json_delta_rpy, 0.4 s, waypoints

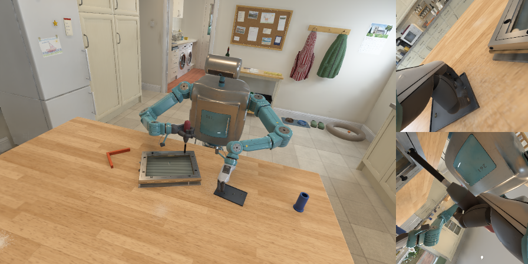R 471 -54 955, 25 97 0, -97 25 5, 0, tips 35 63 103, 19 35 70, 6 35 70. L 626 138 764, 0 1 -100, -100 9 0, 3, tips 18 -33 106, 18 -60 108, 7 -43 74. Base. Camera 1406 153 1501, -86 -18 -48, -26 96 10

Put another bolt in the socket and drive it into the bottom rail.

{"right": {"position": {"x": 0.3, "y": -0.2, "z": -5.4}, "rotation": {"roll": -0.8, "pitch": 0.2, "yaw": 0.0}, "thumb": {"thumb_x": -1.1, "thumb_y": 2.5, "thumb_z": -1.6}, "index": {"index_x": 2.6, "index_y": 10.8, "index_z": -14.6}, "middle": {"middle_x": 0.4, "middle_y": 10.0, "middle_z": -11.0}}, "left": {"position": {"x": -0.3, "y": -0.3, "z": -6.8}, "rotation": {"roll": -0.1, "pitch": -0.1, "yaw": -0.3}, "grip": 0.00, "thumb": {"thumb_x": 0.0, "thumb_y": -5.0, "thumb_z": 0.0}, "index": {"index_x": 1.0, "index_y": 5.0, "index_z": 0.0}, "middle": {"middle_x": 0.0, "middle_y": 0.0, "middle_z": -0.6}}, "base": {"forward": -0.1, "left": -0.3, "turn_left": 0.0}}
